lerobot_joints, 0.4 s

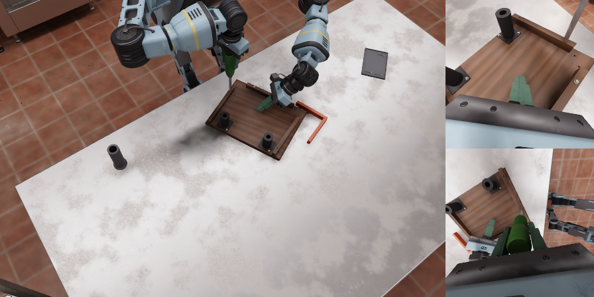R joints 126 40 -87 119 -81 94 -21, 421 -149 969, -1 0 -100, -98 -18 1, 36. L joints 100 7 -90 57 -59 58 -96, 543 -93 792, -24 -69 -69, -81 53 -25, 0. Torso joints 383. Base. Camera 1117 -696 1961, -39 29 -88, 59 81 1
{"right_j1.pos": 126.3, "right_j2.pos": 40.4, "right_j3.pos": -87.3, "right_j4.pos": 119.5, "right_j5.pos": -81.1, "right_j6.pos": 93.7, "right_j7.pos": -21.1, "right_grip.pos": 32, "left_j1.pos": 99.8, "left_j2.pos": 7.2, "left_j3.pos": -90.0, "left_j4.pos": 56.8, "left_j5.pos": -58.6, "left_j6.pos": 58.4, "left_j7.pos": -96.2, "left_grip.pos": 0, "t1.pos": 382.9, "forward.pos": 0.0, "left.pos": 0.0, "turn_left.pos": 0.0}

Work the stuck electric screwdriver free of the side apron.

{"right_j1.pos": 125.1, "right_j2.pos": 39.6, "right_j3.pos": -86.1, "right_j4.pos": 118.5, "right_j5.pos": -81.9, "right_j6.pos": 94.7, "right_j7.pos": -38.3, "right_grip.pos": 32, "left_j1.pos": 99.1, "left_j2.pos": 6.3, "left_j3.pos": -91.0, "left_j4.pos": 55.1, "left_j5.pos": -59.5, "left_j6.pos": 58.6, "left_j7.pos": -96.6, "left_grip.pos": 0, "t1.pos": 382.5, "forward.pos": 0.0, "left.pos": 0.0, "turn_left.pos": 0.0}
